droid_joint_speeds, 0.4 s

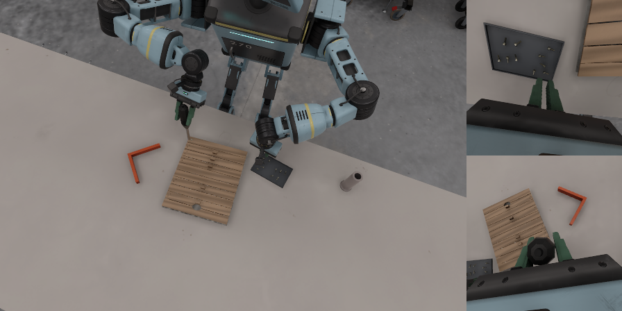R joints 140 37 -101 121 -110 85 -84, 527 -149 962, 54 -10 -83, -18 -98 0, 35. L joints 128 32 -109 99 98 -81 -131, 492 165 814, -13 9 -99, -28 -96 -5, 10. Torso joints 349. Base. Camera 1010 138 1811, -42 -8 -90, -28 96 5

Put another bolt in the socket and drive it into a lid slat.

[-0.04, 0.00, -0.03, 0.01, -0.05, -0.02, 0.02, 1.00, -0.16, -0.03, -0.04, -0.43, 0.33, -0.24, -0.39, 0.91, 0.008, 0.000, 0.000, 0.000]
